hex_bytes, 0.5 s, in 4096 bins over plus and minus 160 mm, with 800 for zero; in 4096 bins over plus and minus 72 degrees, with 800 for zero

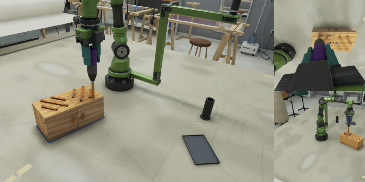R -149 304 727, 1 100 -1, -59 0 -81, 37. Camera 1348, 3 51 86, 100 -6 0

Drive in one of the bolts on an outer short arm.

7EE833722800800800B6E
